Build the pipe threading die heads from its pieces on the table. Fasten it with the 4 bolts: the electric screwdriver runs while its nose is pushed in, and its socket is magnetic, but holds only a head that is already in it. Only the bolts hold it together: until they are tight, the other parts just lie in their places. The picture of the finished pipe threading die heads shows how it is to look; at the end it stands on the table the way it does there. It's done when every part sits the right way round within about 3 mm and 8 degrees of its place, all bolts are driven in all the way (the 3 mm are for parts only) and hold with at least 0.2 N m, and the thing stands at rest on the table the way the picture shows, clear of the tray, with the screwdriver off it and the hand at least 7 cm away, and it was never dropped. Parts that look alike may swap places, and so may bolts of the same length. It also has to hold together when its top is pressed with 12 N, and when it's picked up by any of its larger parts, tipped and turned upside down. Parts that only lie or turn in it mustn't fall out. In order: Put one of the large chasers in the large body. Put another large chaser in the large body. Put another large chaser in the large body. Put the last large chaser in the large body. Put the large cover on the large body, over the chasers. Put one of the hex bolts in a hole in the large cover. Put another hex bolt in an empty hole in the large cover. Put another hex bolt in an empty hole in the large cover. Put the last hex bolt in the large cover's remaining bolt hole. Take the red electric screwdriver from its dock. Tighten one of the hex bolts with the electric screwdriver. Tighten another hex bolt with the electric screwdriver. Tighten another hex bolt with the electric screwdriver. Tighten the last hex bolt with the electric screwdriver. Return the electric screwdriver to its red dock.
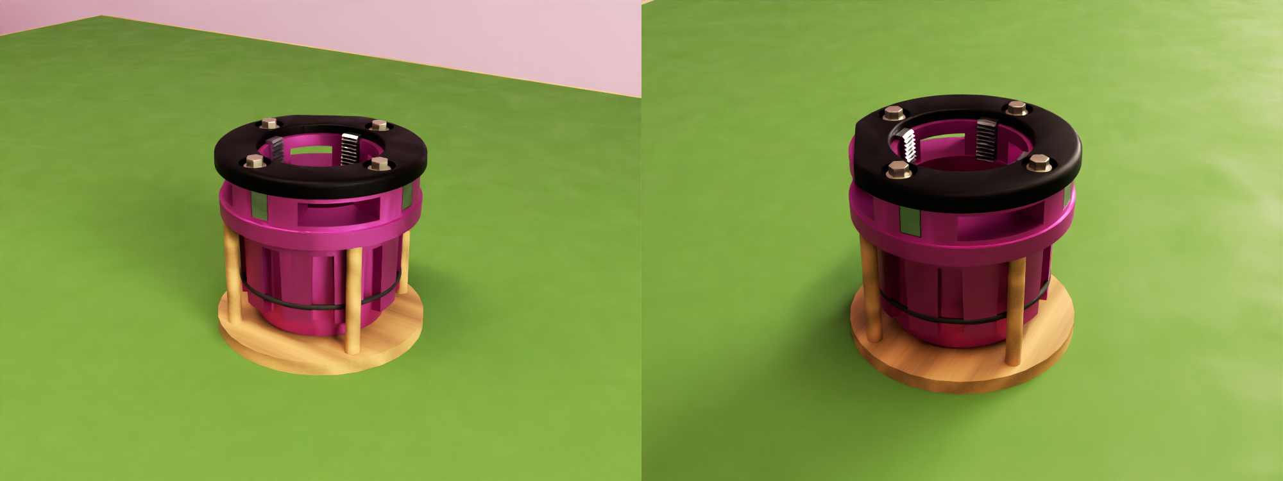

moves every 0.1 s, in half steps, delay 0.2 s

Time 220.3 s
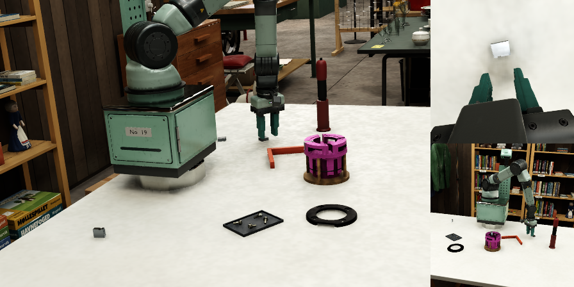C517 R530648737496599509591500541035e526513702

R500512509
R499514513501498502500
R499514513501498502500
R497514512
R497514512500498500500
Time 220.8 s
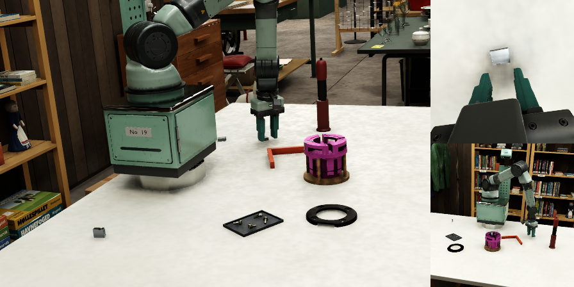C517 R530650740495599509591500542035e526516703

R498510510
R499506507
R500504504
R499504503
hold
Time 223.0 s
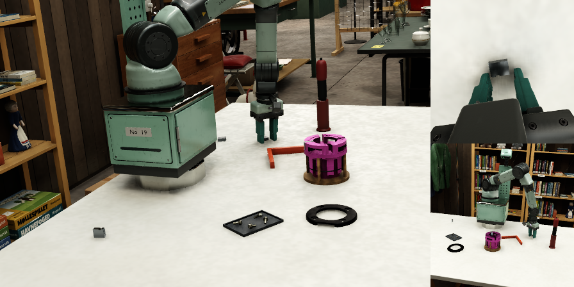C517 R530653743495599509590500543035e527519706

hold
hold
R500500500500500500464
hold
hold
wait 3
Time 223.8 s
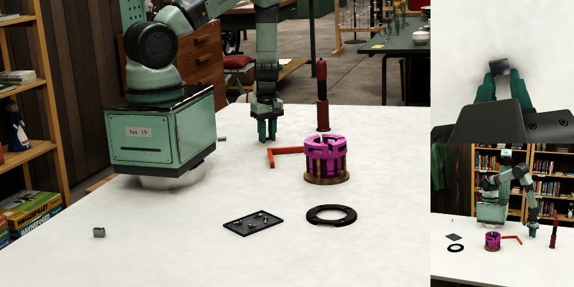C517 R530653743495599510590500543025e527519706

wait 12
R500498500
R498496501
R499486498
R501478493497500499500
R509468476491502495500
R517460460483504492500
R528452444475506489500
R537448431468506488500
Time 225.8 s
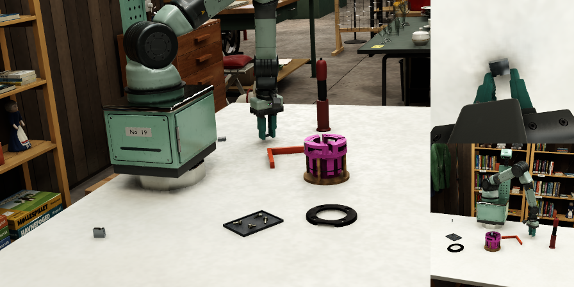C517 R530649741497600507590500543025e525515705

R539448421464506488500
R538450418461508487500
R537450416461508487500
R538452418461508487500
R538454418459508487500
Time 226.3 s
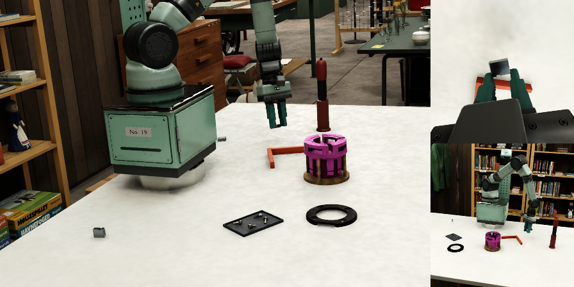C517 R539636723507598480593501537025e518505704

R540456417459508487500
R539460419460508489500
R539462419461508491500
R536468418459508492500
R541470414457508491500
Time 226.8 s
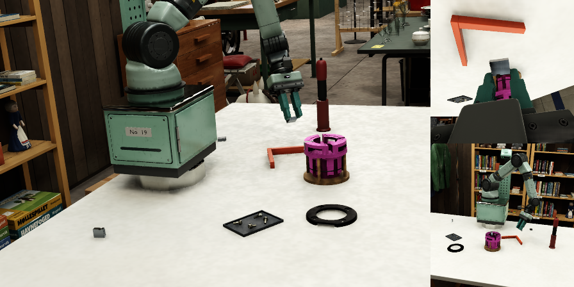C517 R549624702515584448595502530025e514502707

R541474414457508491500
R542476411455508492500
R540482412456508494500
R543486409456508494500
R543488411456508495500
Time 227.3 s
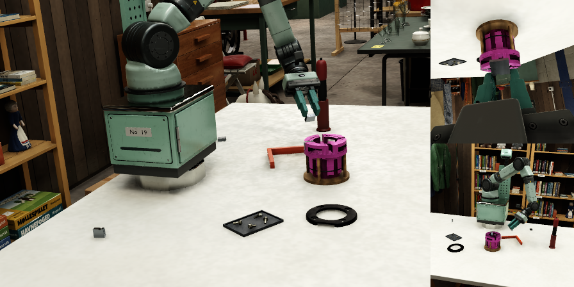C517 R559617680515558420598505522025e518510711

R543492415456508495500
R537498425459508496500
R530504434466508498500
R523510453475506498500
R514512472484502498500
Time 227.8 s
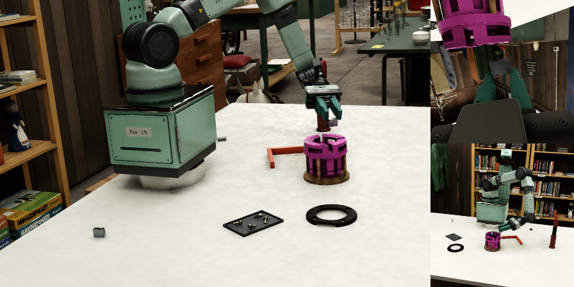C517 R570614658510523403599507512025e527528713

R505514487
R500510496
hold
R498502501
hold
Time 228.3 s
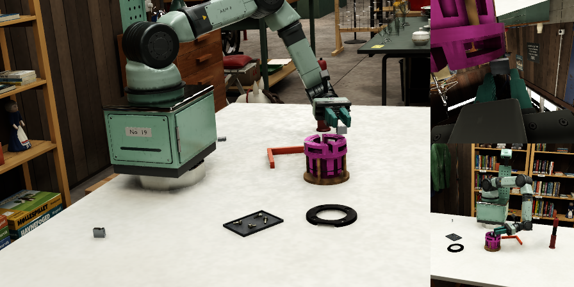C517 R573617651507510401599507508025e531539713

hold
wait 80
R500500500501500502500
R501502502500500504500
R501504502501500506500
R501508502501500506500
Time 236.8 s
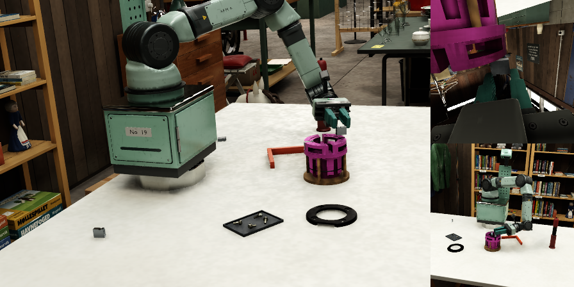C517 R573617651507511401599508508025e531539713

R500508500501500506500
R500510500501500506500
R500508500500500504500
R502508499
hold
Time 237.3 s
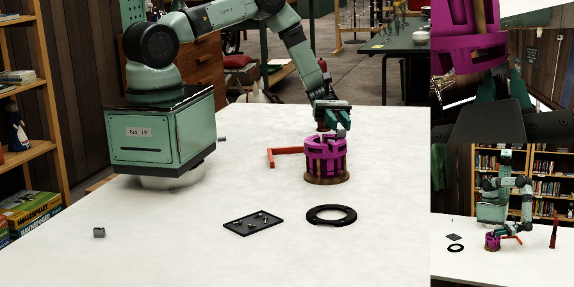C517 R573619652507512401599513508025e531540712

R502504499
hold
hold
hold
hold
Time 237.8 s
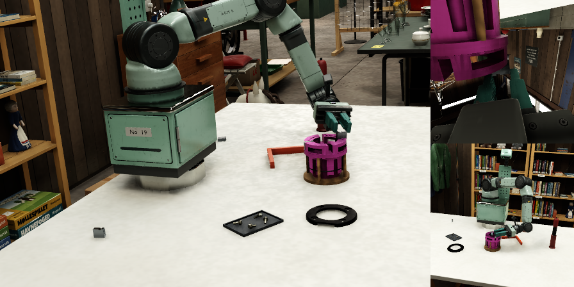C517 R574620651507512401599513508025e532541712

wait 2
R500502500
R500508500501500497500
R498514501501500493500
R497518499500500489500
R497516499500500491500
R500510500
R500504500
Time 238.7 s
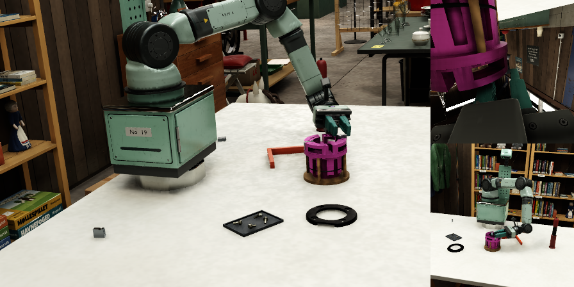C517 R573623651507511401599508508025e532543712

R497502499
R496502500
R496502500
hold
R496502500
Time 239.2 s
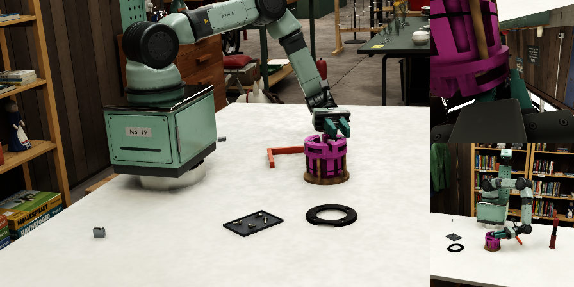C517 R573624651507512401599507508025e532544713

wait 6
R495502498500502500515
R495502498500502500509
hold
R498500501
hold
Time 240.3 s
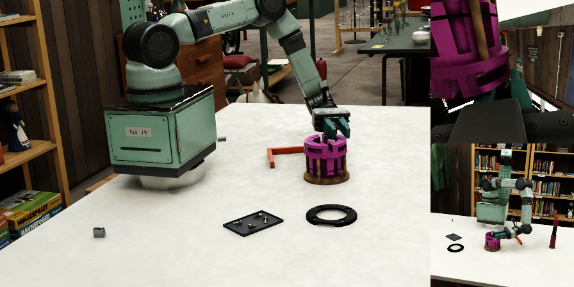C517 R572624651507512401599506508033e532544713

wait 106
R500498500
R499494498
R497490499
R496486502
R491482510504498500510
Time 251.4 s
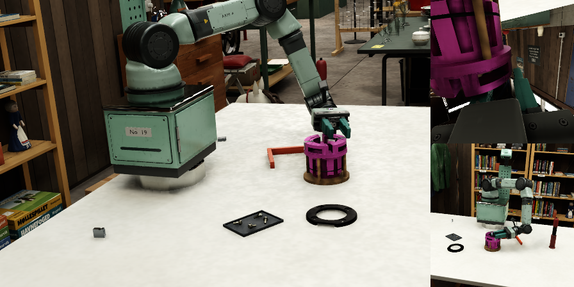C517 R572624651507512401599507508034e532544713

R480482524512498501500
R466486541521498502500
R453492556527498501500
R443496569533498501500
R437500574536498502500
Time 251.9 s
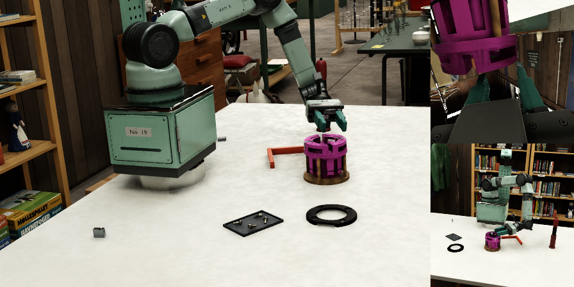C517 R568620656508519402599507510044e529535714

R434502578538496503500
R436502572537498503500
R437504574535498504500
R437506574535498504500
R436510577537498503500
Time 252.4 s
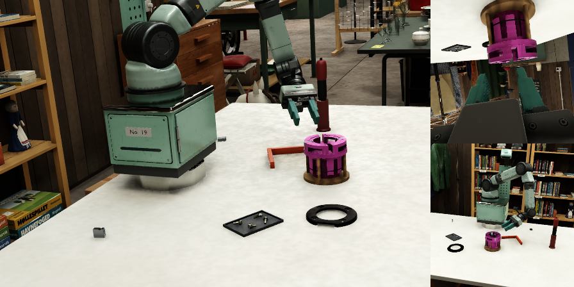C517 R552620674511548413599505515044e519515715

R439508575537498503500
R444510580537498505500
R450510584537498505500
R454512584537498505500
R453512582535498504500
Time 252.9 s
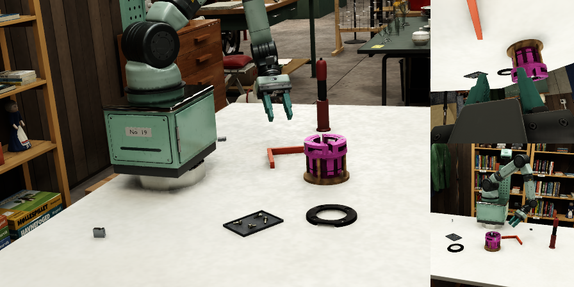C517 R536622693511573433598503519044e511502712

R452514578533498505500
R449516582534498507500
R444516580536498506500
R435514575536498506500
R424514566535498509500
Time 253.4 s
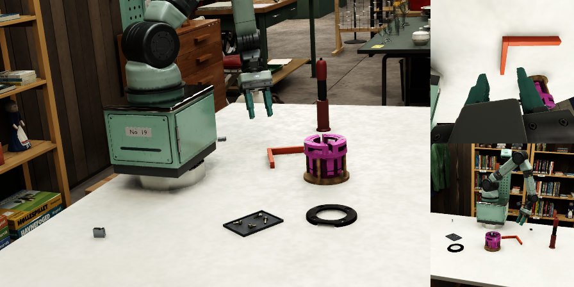C517 R524625714508590458598501521044e506497710

R416514557535498509500
R420514547532498508500
R428512539529498507500
R446508531524498505500
R462504519517498503500
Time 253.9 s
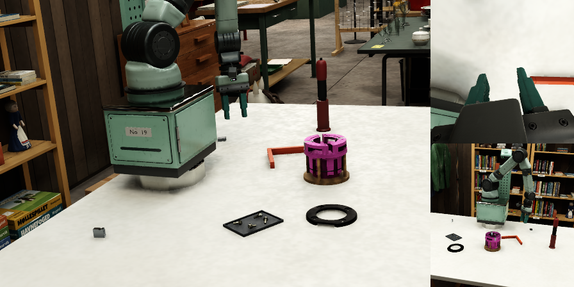C517 R504629731503599487597500523044e500493712

R479502512
R491502504503500503500
hold
hold
hold
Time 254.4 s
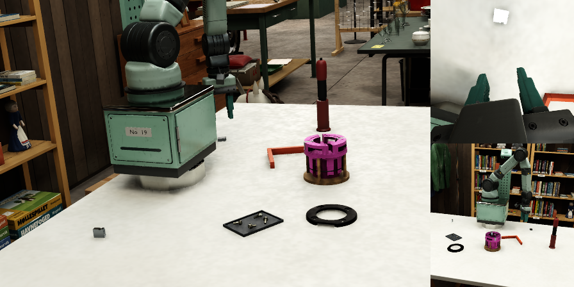C517 R495630735500600500597500525044e494492716

hold
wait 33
R500500500500500500492
R502502504500502500500
R501504508502504499500
R500514515504512498500
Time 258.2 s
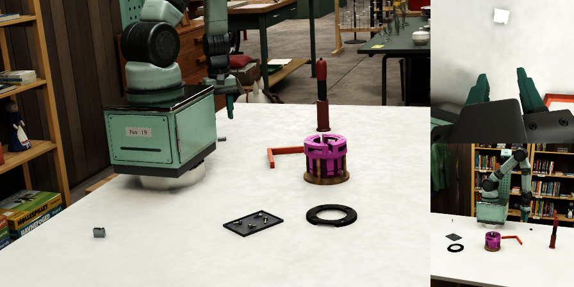C517 R495630735499600500597501524040e495492716

R494526520506520499500
R487540525509530500500
R482552528510536502500
R485550526509534500500
R490544522508528499500
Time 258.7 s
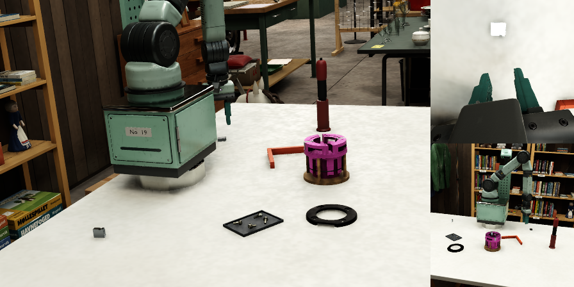C517 R494637740500600505600500507036e491496724

R495536518505520498500
R498526516504512498500
R499516513
R500508509
R500502504
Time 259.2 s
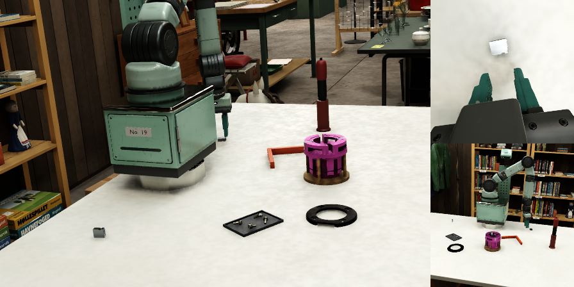C517 R492646745502600510599499488036e483506736

hold
R500500500
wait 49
R501502502
R502504504
R502506505
R504510509501500502500
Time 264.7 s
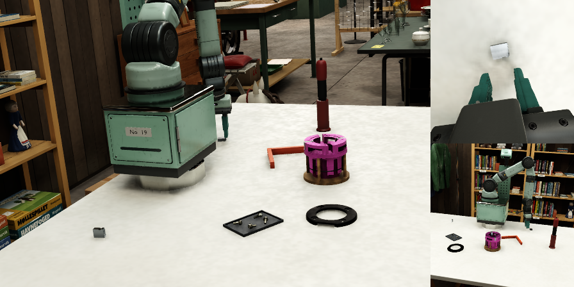C517 R492647746502599510599499488036e483508737

R505514511
R506516513500498500500
R505516511500498500500
R506514513
R503512512
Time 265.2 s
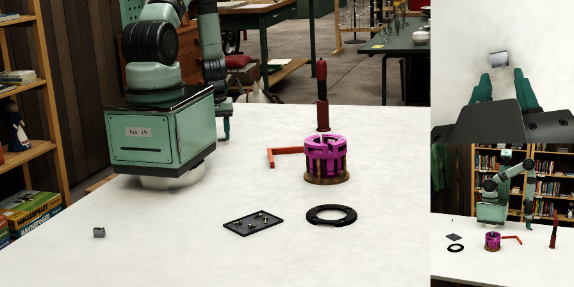C517 R493650749501599510599500489036e485510738

R502508510
R501506506
R500506504
hold
hold
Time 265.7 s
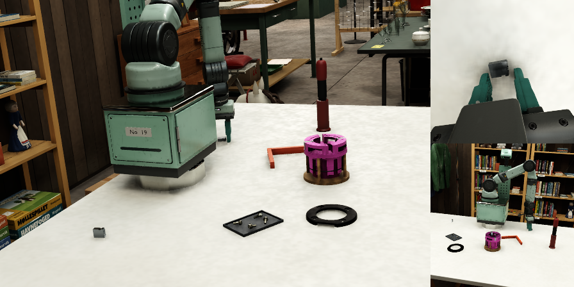C517 R494653751501599510599500489036e486513740

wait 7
R501502502502500499464
hold
hold
R503502501500500500500
hold
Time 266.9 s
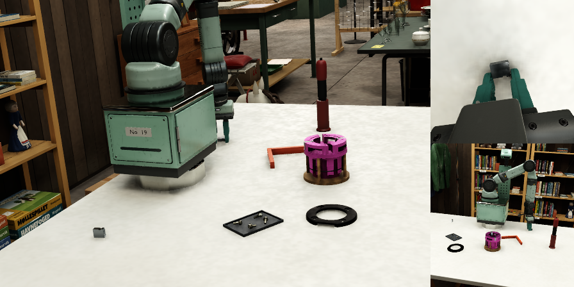C517 R494653751501599510599500489025e486513740

hold
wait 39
R500500500
R500496500
R501486497
R503476492498498501500
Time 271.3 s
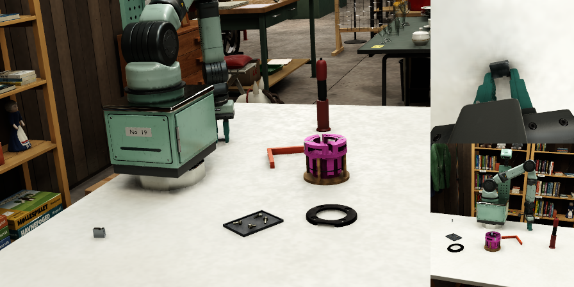C517 R494653751501599510599500489025e486513740

R512466482492496501500
R522460471486494502500
R535456451477490502500
R543454435470488502500
R550452425466486502500
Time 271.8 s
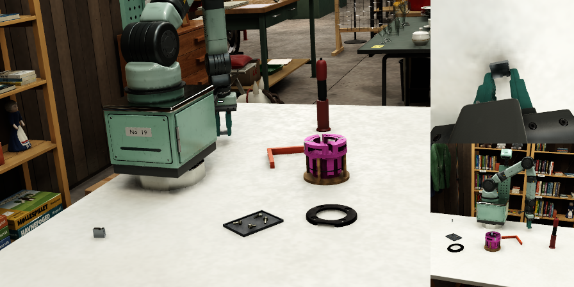C517 R497645747500600503600500492025e491507733

R551452423465486500500
R551454427462484499500
R554454430460484498500
R558456433462484497500
R561458429462486497500
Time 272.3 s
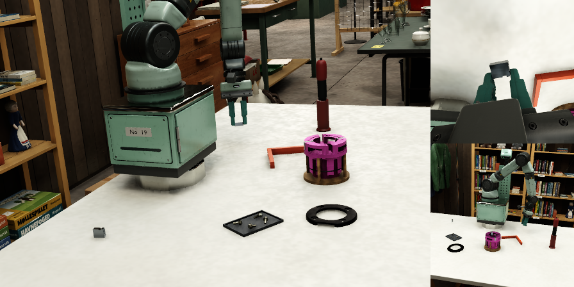C517 R510633728502596473600500506025e504500717

R562464427463484495500
R558470424462484493500
R551472423462484493500
R549472417461484491500
R544474417463484490500
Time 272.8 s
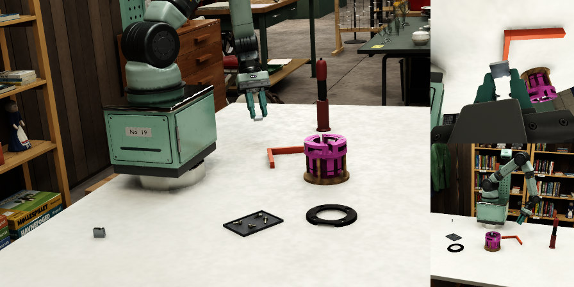C517 R525624710511582444598500519025e505499714

R541478416462484488500
R540482417461484487500
R539482415461482487500
R542484418463482486500
R543488424465484485500
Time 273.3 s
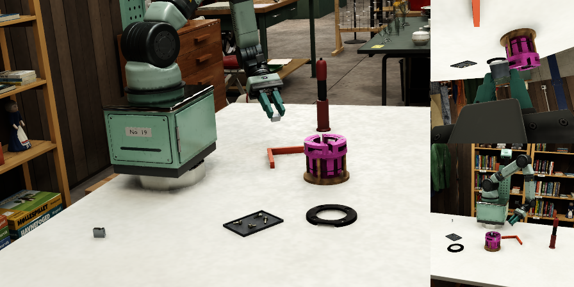C517 R536618688527558423595500532025e506504719

R545492425464484483500
R547494424464482483500
R544498428467484484500
R538502437471486484500
R528508450479488487500
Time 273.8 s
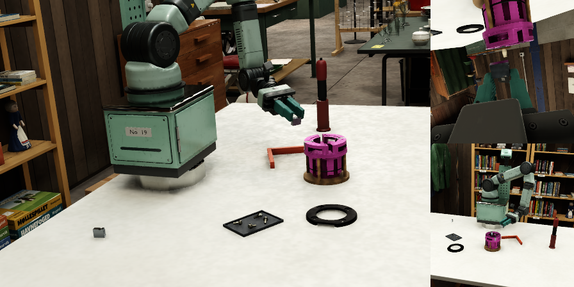C517 R548615668544527415589500546025e509517727

R521514464485492491500
R512516482492496497500
R505514491
R499508498
hold
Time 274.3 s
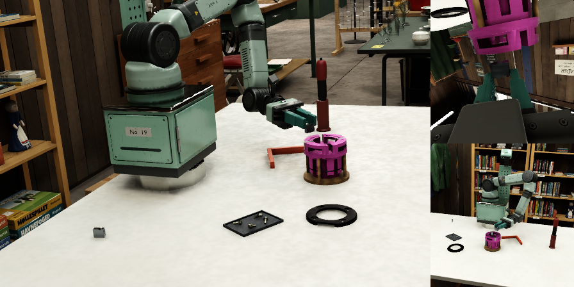C517 R554617659552510415585500552025e514533731

hold
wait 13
R500502500
R500504500
R501506497501500497500
R500508496
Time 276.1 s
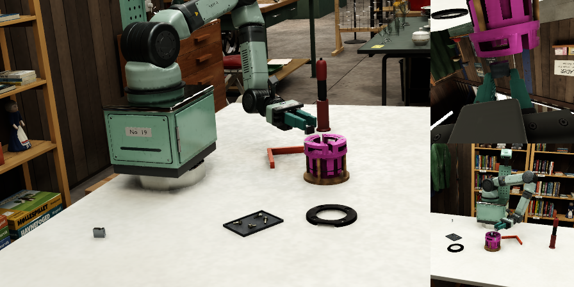C517 R554618659552511415585500552025e514534731

R498510496
R497510499
R498508501
R498504501
R499502498
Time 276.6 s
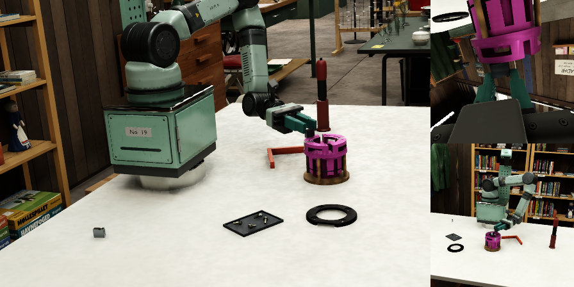C517 R553620658552510415585499552025e515536732

hold
hold
R502504499
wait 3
R500504500501500502514
R500504500501500502512
hold
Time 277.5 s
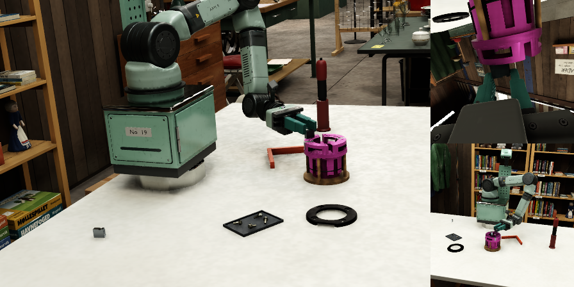C517 R553621658552510415585499552025e515537732

hold
hold
hold
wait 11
R500500500504500500500
R502498499509500505500
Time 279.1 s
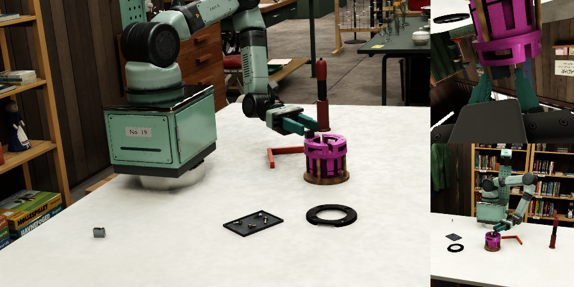C517 R553621658552511415585500552037e515537732

R502498499516500511500
R501498497524500514500
R503498497530500517500
R502498495536500521500
R503500497537500523500
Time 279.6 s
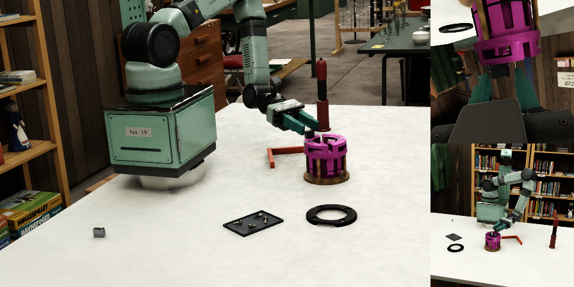C517 R554621658551525418585499552037e516529728

R501500497538500522500
R501500497538500522500
R498500496538500522500
R501500497538500522500
R502500499537500523500
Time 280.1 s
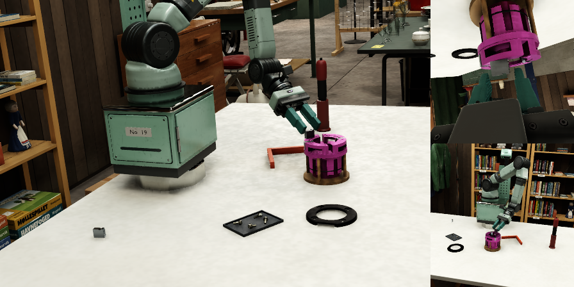C517 R554621657542560432585499552037e516508711

R502500499537500523500
R499500498537500523500
R499500498533500520500
R503500501530500517500
R503502503521500513500
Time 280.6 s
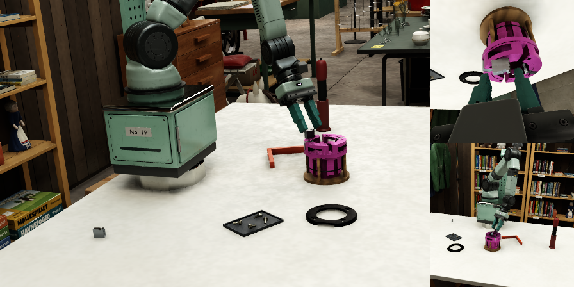C517 R554621656527586456586500552037e514494693

R501502502514500507500
hold
hold
hold
hold
